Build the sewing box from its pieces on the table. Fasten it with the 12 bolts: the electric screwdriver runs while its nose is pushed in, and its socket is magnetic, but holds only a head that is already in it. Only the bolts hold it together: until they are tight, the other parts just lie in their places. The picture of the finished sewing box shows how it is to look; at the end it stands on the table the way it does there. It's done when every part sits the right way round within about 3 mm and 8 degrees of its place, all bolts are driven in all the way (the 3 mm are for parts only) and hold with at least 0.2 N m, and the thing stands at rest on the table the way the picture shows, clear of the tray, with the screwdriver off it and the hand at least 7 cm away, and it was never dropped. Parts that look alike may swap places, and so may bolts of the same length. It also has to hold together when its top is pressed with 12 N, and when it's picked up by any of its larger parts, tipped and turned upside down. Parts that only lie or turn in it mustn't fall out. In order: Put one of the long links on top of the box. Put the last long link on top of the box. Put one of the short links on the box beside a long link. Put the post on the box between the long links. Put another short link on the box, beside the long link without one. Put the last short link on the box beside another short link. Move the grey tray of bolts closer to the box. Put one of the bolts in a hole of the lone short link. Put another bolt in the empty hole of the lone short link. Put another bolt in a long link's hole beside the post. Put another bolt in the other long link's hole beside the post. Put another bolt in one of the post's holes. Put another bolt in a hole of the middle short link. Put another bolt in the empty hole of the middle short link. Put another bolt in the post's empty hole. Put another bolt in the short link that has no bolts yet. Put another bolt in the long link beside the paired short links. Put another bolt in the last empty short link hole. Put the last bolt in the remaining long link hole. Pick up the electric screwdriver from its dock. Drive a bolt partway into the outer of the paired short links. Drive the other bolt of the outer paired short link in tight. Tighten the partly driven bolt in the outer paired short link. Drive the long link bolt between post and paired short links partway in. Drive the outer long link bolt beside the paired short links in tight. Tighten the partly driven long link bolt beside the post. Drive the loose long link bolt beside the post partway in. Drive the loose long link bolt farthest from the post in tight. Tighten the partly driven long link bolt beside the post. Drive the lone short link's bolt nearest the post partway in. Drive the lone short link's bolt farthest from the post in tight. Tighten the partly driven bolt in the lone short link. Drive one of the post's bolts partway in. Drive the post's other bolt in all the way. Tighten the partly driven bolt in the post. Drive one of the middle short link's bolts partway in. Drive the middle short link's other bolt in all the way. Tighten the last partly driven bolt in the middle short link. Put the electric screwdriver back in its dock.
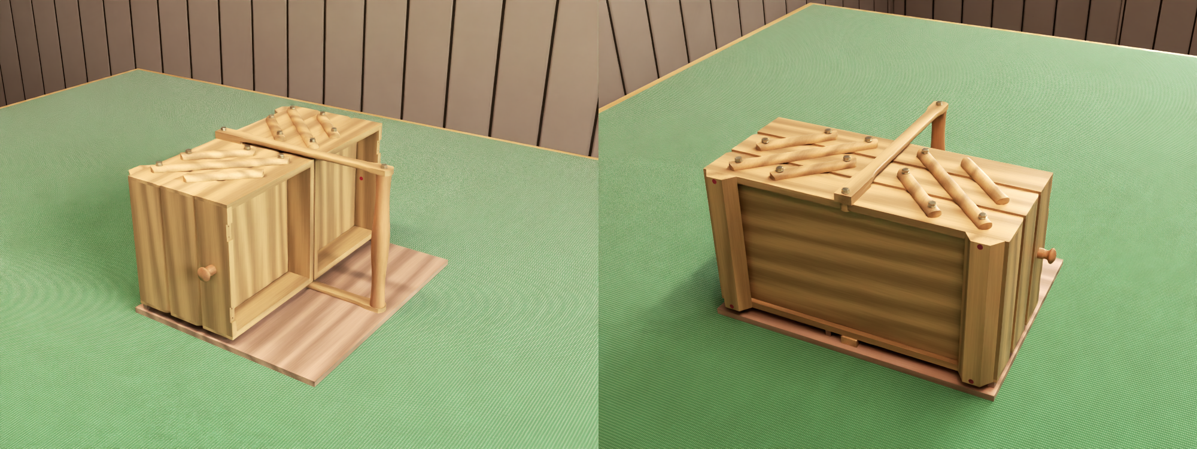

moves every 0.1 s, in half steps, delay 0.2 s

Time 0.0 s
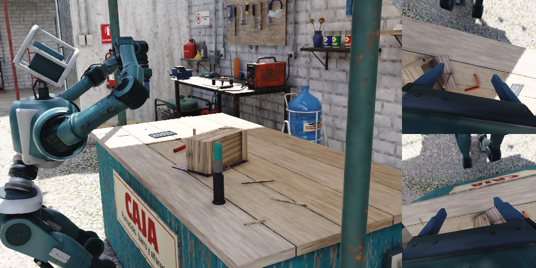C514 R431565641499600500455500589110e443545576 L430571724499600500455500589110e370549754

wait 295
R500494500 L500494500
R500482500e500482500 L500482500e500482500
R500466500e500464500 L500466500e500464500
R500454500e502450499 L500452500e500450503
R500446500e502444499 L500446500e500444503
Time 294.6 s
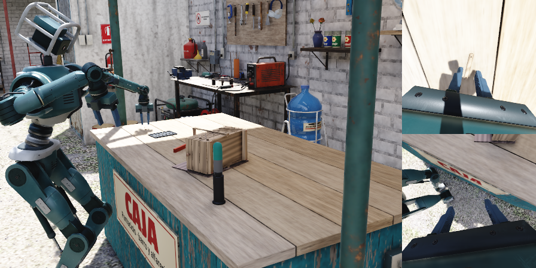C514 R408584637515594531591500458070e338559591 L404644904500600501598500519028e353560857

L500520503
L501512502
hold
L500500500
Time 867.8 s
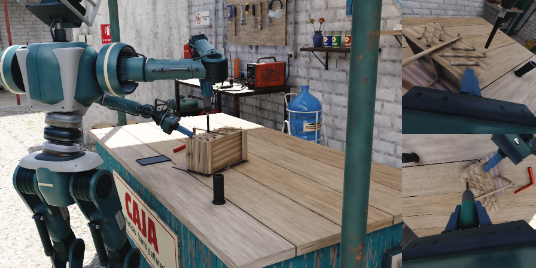C514 R506565675513599510443500582032e510530599 L486609687587546482479500402000e367561704

hold
hold
hold
hold
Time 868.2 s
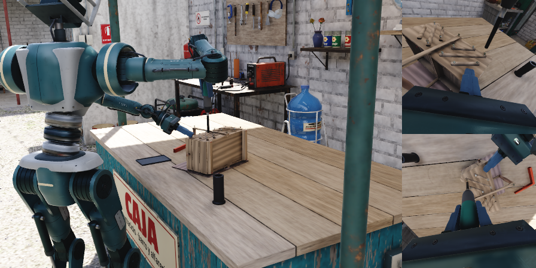C514 R506565675513599510443500582032e510530599 L486609687587546482479500402000e367561704

hold
R499500496503500500500
R498504489507500499500
R497508479511500501500
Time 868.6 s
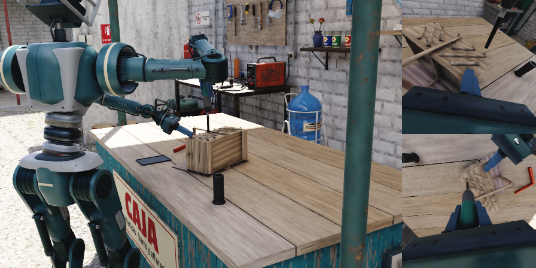C514 R506565675513599510443499582032e509530598 L486609687587546482479500402000e367561704

R496510474514500501500
R495512473514500501500
R497510479511500501500
R498508486508500501500
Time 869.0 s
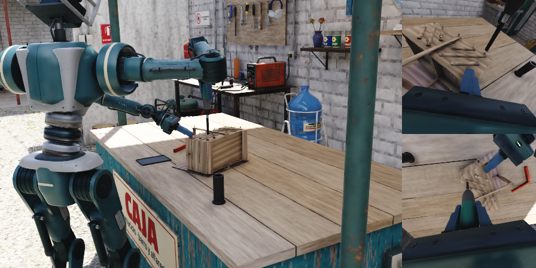C514 R505567670513597519443491582032e507529587 L486609687587546482479500402000e367561704

R499506493
R499504498
R500502503
R500502503
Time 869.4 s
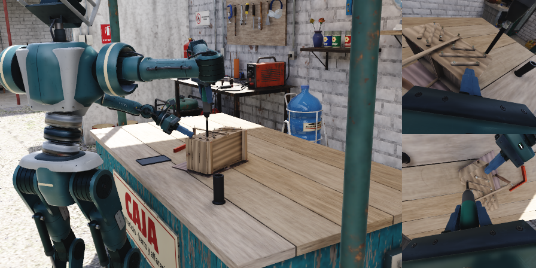C514 R505569668513596523443488582032e506528582 L486609687587546482479500402000e367561704

hold
R500500503
R501500504
R500500506
